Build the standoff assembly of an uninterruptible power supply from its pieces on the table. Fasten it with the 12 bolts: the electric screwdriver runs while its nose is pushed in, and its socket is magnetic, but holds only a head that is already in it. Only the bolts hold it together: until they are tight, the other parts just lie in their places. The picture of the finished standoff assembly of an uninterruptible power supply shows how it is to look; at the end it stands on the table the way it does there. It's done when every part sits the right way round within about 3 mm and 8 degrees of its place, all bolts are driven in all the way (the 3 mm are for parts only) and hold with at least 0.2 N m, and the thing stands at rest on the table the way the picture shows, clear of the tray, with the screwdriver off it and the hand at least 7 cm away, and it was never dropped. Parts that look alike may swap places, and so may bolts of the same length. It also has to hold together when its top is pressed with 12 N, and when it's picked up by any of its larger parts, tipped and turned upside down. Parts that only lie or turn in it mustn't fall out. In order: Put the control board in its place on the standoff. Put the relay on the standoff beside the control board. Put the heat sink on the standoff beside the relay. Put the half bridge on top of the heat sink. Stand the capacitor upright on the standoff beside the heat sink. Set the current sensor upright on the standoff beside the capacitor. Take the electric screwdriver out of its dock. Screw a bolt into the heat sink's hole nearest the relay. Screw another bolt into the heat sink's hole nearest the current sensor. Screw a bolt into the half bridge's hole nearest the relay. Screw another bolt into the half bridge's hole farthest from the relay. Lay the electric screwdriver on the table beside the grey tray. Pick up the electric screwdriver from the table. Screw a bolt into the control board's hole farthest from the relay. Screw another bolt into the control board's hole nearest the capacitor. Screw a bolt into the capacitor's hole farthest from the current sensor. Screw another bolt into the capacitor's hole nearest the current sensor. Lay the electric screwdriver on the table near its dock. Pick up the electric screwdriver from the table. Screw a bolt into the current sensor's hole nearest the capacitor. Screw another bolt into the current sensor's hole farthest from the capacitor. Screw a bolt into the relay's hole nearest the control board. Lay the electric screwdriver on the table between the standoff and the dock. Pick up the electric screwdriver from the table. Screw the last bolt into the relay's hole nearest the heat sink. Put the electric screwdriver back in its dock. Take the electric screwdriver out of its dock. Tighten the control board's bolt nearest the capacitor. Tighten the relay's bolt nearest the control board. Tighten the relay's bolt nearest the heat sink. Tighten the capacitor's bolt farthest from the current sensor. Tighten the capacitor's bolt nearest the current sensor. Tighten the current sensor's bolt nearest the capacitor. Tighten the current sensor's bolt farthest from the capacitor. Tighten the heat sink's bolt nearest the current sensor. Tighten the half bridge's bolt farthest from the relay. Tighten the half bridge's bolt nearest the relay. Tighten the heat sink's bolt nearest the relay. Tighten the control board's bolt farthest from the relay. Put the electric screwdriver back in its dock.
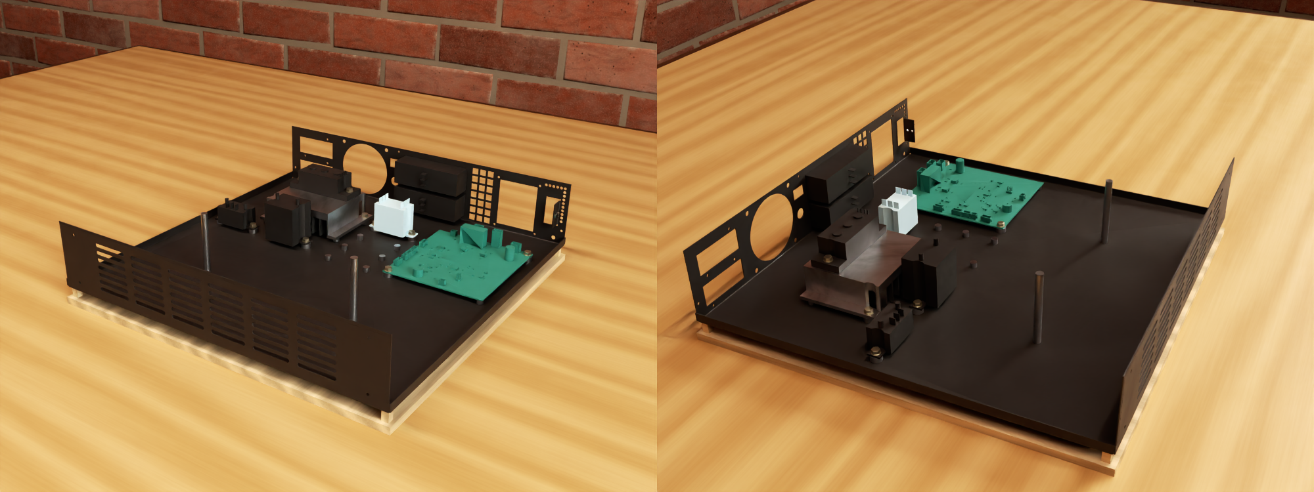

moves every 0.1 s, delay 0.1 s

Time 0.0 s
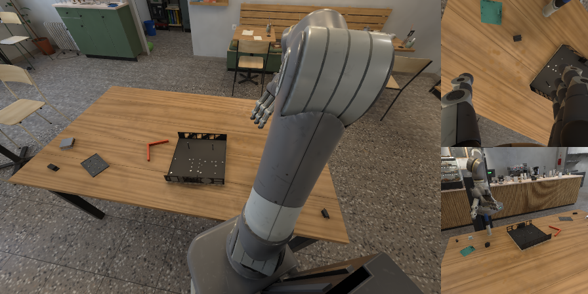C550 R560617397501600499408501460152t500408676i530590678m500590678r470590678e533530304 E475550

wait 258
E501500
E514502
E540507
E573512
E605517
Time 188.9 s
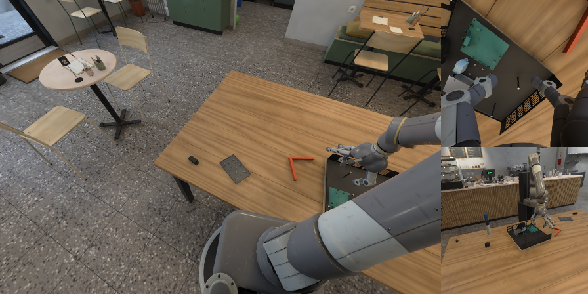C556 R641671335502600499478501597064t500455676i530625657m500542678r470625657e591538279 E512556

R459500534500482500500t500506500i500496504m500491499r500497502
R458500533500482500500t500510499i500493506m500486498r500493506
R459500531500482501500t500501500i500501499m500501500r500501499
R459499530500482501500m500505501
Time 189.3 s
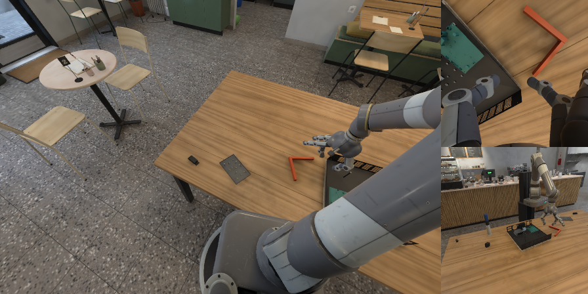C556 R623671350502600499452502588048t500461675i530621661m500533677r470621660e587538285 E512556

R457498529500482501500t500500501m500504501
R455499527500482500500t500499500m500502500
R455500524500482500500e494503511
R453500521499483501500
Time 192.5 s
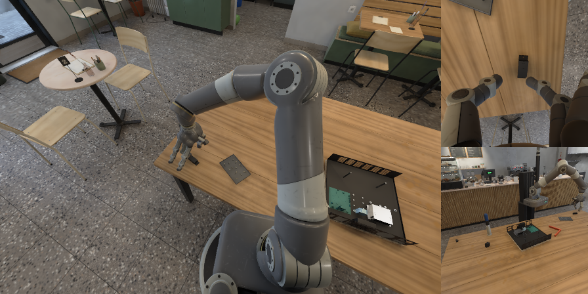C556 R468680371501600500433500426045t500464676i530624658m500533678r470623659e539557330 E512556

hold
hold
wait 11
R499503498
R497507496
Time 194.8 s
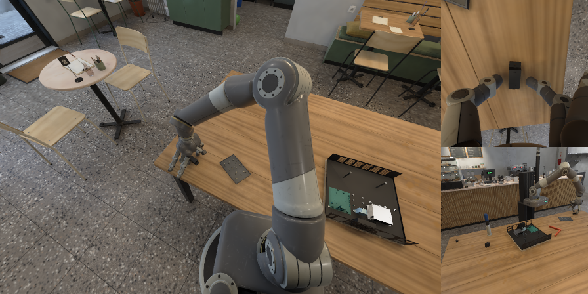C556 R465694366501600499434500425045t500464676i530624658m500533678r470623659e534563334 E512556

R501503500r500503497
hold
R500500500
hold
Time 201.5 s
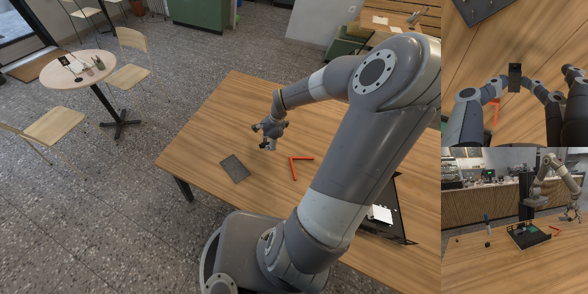C556 R562677376498600499496501600019t500477676i530595676m500520678r470594676e565540306 E512556

R543502488500531499500
R542502486500531499500
R542501486500531500500
R541500486500532500500
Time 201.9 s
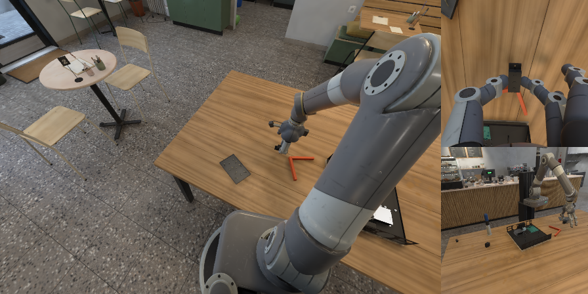C556 R581677370498600499543502590019t500477676i530595676m500520678r470594676e569539303 E512556

R541499486500532499500
R541498485499531499500
R541498485499531500500
R540500483500531500500
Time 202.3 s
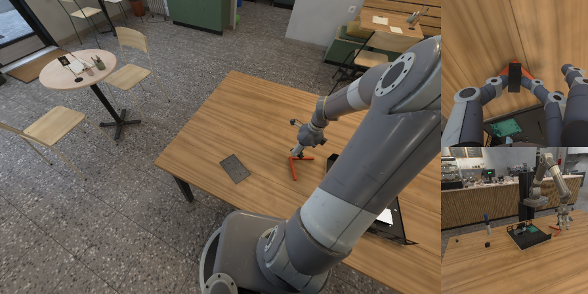C556 R599677364498600499581502559019t500477676i530595676m500520678r470594676e572539301 E512556

R540501479500531499500
R538501476499531499500e510500494
R537500474499532499500
R536500473500532499500
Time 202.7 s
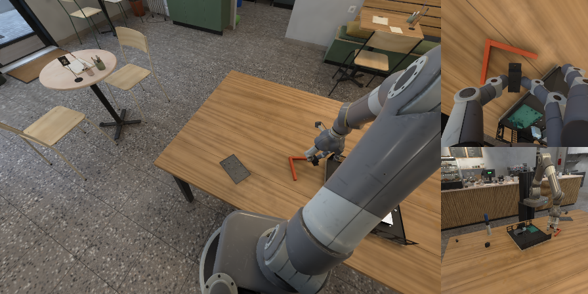C556 R616677354498600499599502514019t500477676i530595676m500520678r470594676e576539299 E512556

R535500473500531499500
R536500473499531499500
R536500472499531499500
R534500472500531499500
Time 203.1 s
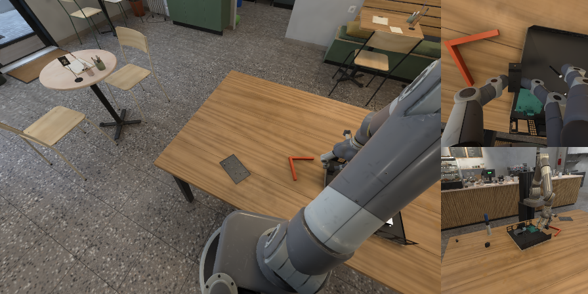C556 R634677341499600500592501460019t500477676i530595676m500520678r470594676e580540297 E512556

R533499471500532499500
R531498469499532500500
R529497468499531500500
R527496466500531499500
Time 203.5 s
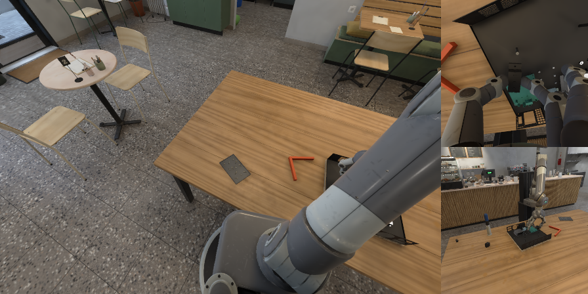C556 R646677329499600500566501425019t500477676i530595676m500520678r470594676e583541296 E512556

R525496464500531499500
R524497463499531499500
R524498463499531499500
R524498462499532499500e511504495
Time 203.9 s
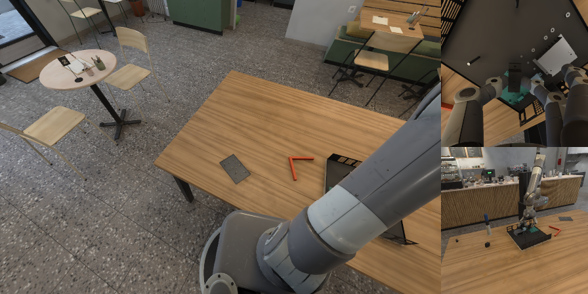C556 R657675313500600500524500403019t500477676i530595676m500520678r470594676e586542294 E512556

R524498461499531499500
R522499464499529499500
R519501469499525499500
R514506477499519500500
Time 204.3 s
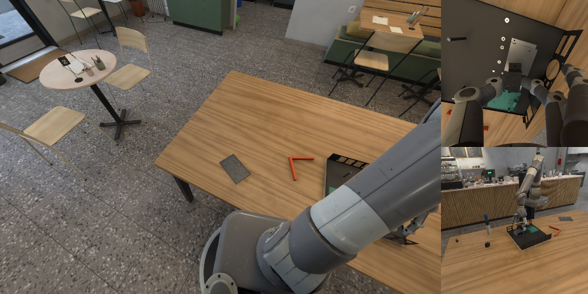C556 R667675297500600499478499403019t500477676i530595676m500520678r470594676e591544292 E512556

R510511484500512500500
R505514492500506499500
R502513497
R500510500
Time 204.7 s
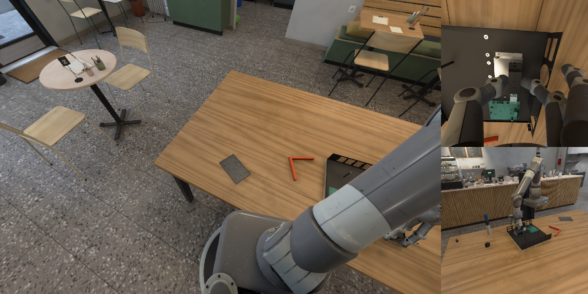C556 R671680291500600499462499407019t500477676i530595676m500520678r470594676e597548293 E512556

R500507501500500500500
hold
R499501500
hold
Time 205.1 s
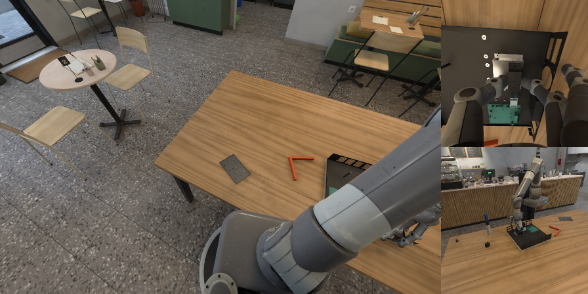C556 R671682291500600499462499408019t500477676i530595676m500520678r470594676e598549294 E512556

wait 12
R501501500
R501503501499501500500
R501504501
hold
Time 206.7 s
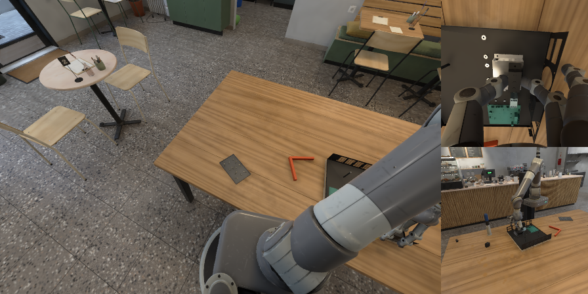C556 R671683291500600498461498408019t500477676i530595676m500520678r470594676e598549295 E512556

hold
hold
hold
hold
hold
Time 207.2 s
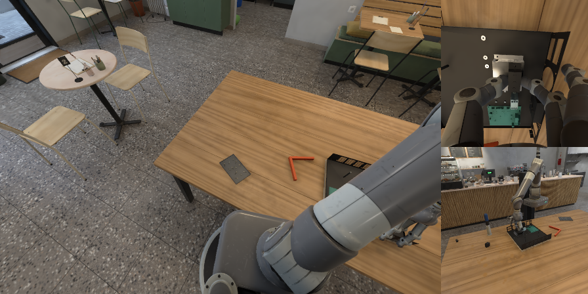C556 R671684291500600498461498408019t500477676i530595676m500520678r470594676e598550295 E512556

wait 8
R499500500
hold
R499499500
R499499500
hold
hold
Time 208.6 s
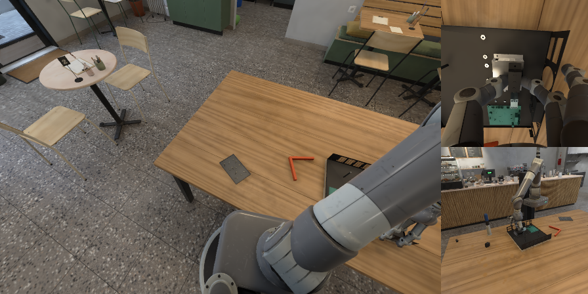C556 R671683291500600498461498408019t500477676i530595676m500520678r470594676e598549295 E512556

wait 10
R500501500
R500503500
R500504500
R500503500e500503497
hold
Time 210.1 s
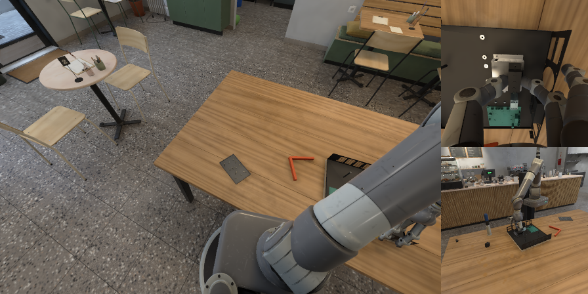C556 R671685291500600498461498408019t500478676i530595676m500520678r470594676e599550295 E512556

Rm500490497
hold
hold
hold
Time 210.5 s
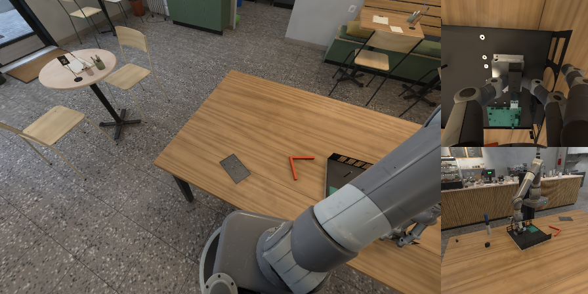C556 R671683291500600498461498408019t500478675i530595676m500520678r470594676e598549294 E512556

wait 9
Rt500503499m500495498
Rt500501500m500499500
Rt500498500m500502500
Rt500497500m500503500
Rt500495500m500503500
Rt500495500m500503500
Rt500495501
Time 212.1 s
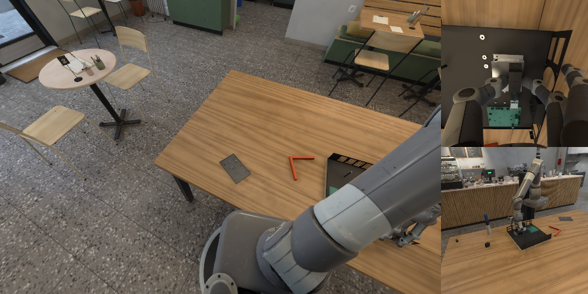C556 R671684291500600498461498408024t500476675i530595676m500524678r470594676e598549294 E512556

Rt500495501
Rt500495501
hold
hold
Rt500496501
hold
hold
hold
hold
hold
hold
Rt500498501
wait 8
Rt500499501
hold
hold
hold
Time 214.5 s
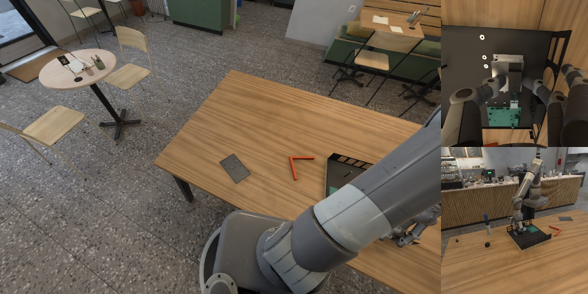C556 R671683291500600498461498408030t500472676i530595676m500525678r470594676e598549294 E512556

hold
hold
hold
hold
Rt500499500
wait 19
R500499500
R499494500
R500486500i500507497m500501500r500507497
R500476499t500501500i500516491r500516491
R500467499t500501500i500517491r500517491
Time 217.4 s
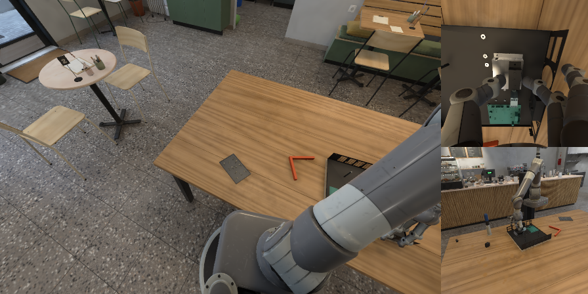C556 R670681291500600498461498408031t500472676i530596676m500525678r470595676e597548294 E512556

R501459499t500501500i500516490r500516490
R501453500t500499500i500515489r500514490
R500450500t500499500i500512491r500512490
R500448499r500509493
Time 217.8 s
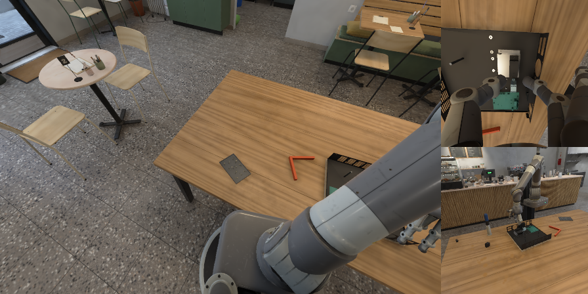C556 R671660291501600498461498408031t500472676i530618663m500526678r470617663e586539289 E512556

R500447499i500504496
R501448501i500502498
R501450502
R500457502
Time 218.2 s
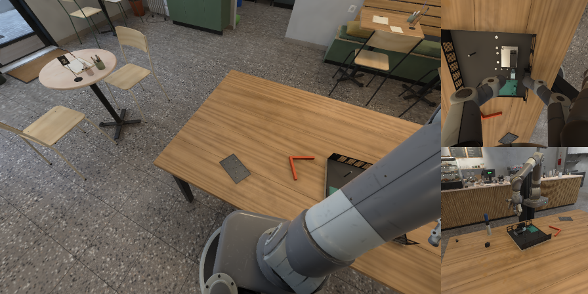C556 R671637291501600498461498408031t500471676i530624657m500526678r470624657e578534283 E512556

R500470501r500500499
R500484501
R500494501r500501499
hold
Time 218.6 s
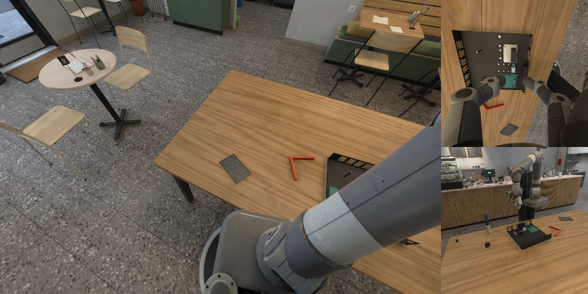C556 R671626291501600498461498408032t500471676i530625657m500526678r470623658e576533282 E512556

hold
hold
hold
R500500501 B500500504
R498500504500499500500 B500500511
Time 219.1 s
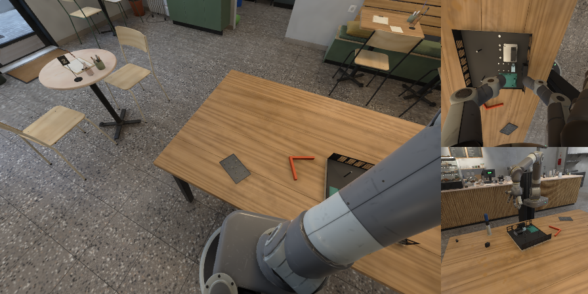C556 R671626291500600498461498408032t500471676i530625657m500526678r470625657e576533282 E512556

R496500510500497500500 B500500521
R494500515500496500500 B500500530
R492500518500496500500 B500500539
R492500517500497500500 B500500547
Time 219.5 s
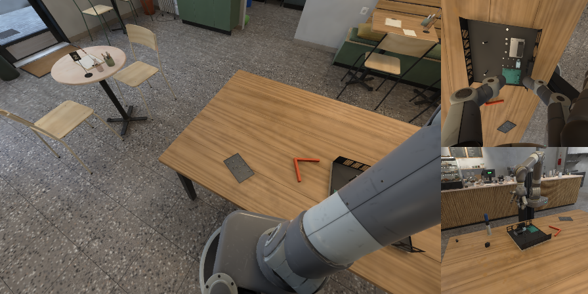C556 R669626295500600498465498406032t500471676i530625657m500526678r470625657e576533282 E512556

R492500517500497500500 B500500554
R492500515500496500500 B500500561
R493500514500496500500 B500500567
R493500512500497500500 B500500572
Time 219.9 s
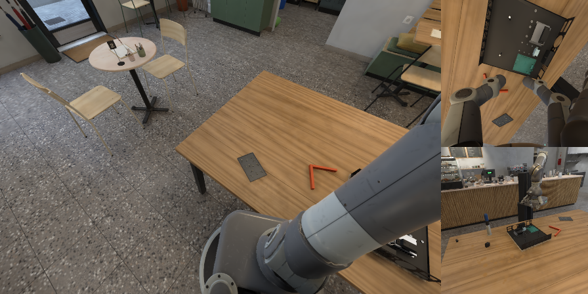C556 R666626302500600498470498405032t500471676i530625657m500526678r470625657e573532283 E512556

R494500510500498500500 B500500575
R495500508500498500500 B500500577
R497499507 B500500580
R498499505500499500500 B500500581
